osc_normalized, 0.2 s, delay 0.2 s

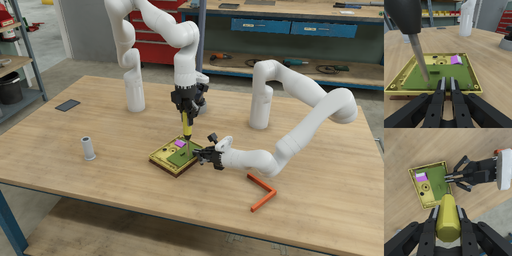R 450 75 232, -1 2 -100, 61 79 1, 30. L 423 112 54, -40 -86 -31, -91 42 0, 8. Camera 1350 345 812, -80 -22 -55, -26 96 -1

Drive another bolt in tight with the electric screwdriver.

[0.000, 0.000, 0.000, 0.000, 0.000, 0.000, 0.51, 0.000, 0.000, 0.000, 0.000, 0.000, 0.000, 0.79]
